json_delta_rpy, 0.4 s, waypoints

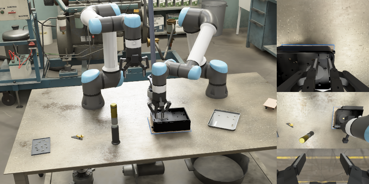R 527 -194 383, 0 0 -100, 0 100 0, 85. L 461 -56 107, 0 0 -100, -4 -100 0, 25. Camera 2127 -376 1045, -90 11 -43, 14 99 -3

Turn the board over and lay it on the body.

{"right": {"position": {"x": 0.0, "y": 0.0, "z": 0.1}}, "left": {"position": {"x": -3.1, "y": 50.9, "z": 20.0}, "rotation": {"roll": -0.1, "pitch": -0.2, "yaw": 8.2}, "grip": 0.76}}
